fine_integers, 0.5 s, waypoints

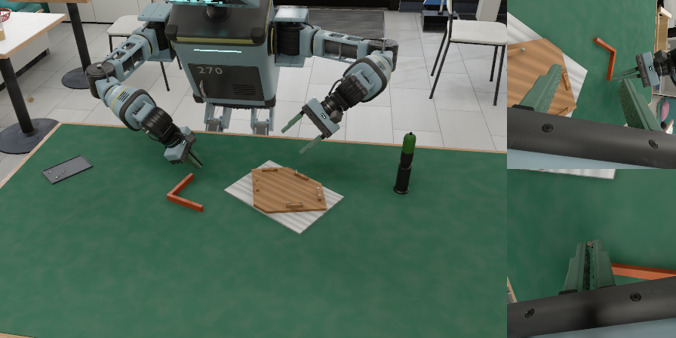R 525 4 838, -27 43 -86, 93 -11 -34, 6. L 575 317 984, 33 -72 -61, -26 -69 67, 69. Base. Camera 1769 449 1752, -79 -17 -59, -18 98 -4
52491,373,83792,-20123,-16639,-997,619,57461,31724,98431,22825,-1354,5296,6900,0,0,0

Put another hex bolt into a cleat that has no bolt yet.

52160,12674,83498,-17593,-17919,-4365,9,57457,31724,98415,22823,-1352,5289,6900,-2,5,0
